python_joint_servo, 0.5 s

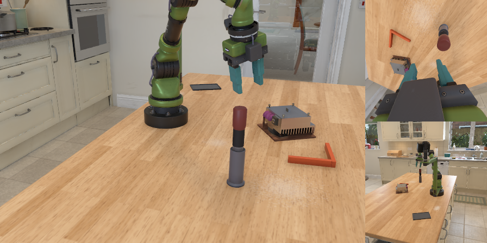R joints 50 31 2 64 -24 113 -39, 348 -315 260, 10 26 -96, -71 -66 -25, 52. Camera 464 -1164 485, -30 88 -36, 95 32 0
arm.servo_j([0.873, 0.542, 0.038, 1.112, -0.422, 1.978, -0.684])
arm.gripper.move(0.052)

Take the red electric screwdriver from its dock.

arm.servo_j([0.809, 0.561, -0.032, 1.115, -0.524, 1.759, -0.562])
